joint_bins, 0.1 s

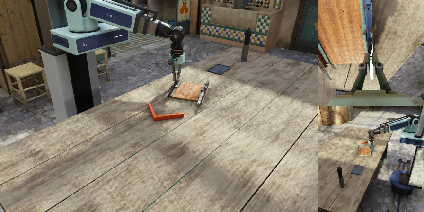R joints -29 75 27 27 -1 -76 -85, 484 240 54, 0 0 -100, -91 -41 0, 6. Torso joints 680. Base. Camera 1292 -750 610, -60 63 -50, 73 68 0

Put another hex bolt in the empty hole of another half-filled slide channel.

128 128 128 128 128 128 135 20 128 128 128 128
